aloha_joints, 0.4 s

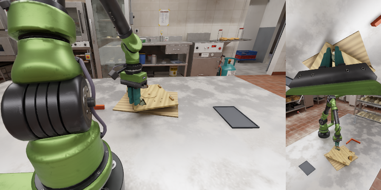R joints -12 20 -33 125 5 46 -9, 313 -101 59, 0 -1 -100, 58 82 -1, 14. Camera -174 -122 314, 90 -2 -43, -3 -100 -1
[-0.215, 0.347, -0.584, 2.185, 0.081, 0.798, -0.162, 0.15]

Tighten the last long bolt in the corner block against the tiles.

[-0.065, 0.321, -0.431, 2.187, 0.003, 0.779, -0.721, 0.15]
